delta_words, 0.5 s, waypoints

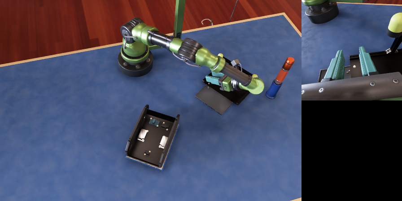R 274 1022 846, -66 45 60, 68 0 74, 34. Camera 1086, 0 82 57, 100 0 0

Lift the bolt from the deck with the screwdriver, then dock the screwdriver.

R right 28 up 145 near 1 tipnear 15 ccw 7 tipright 19 open 4
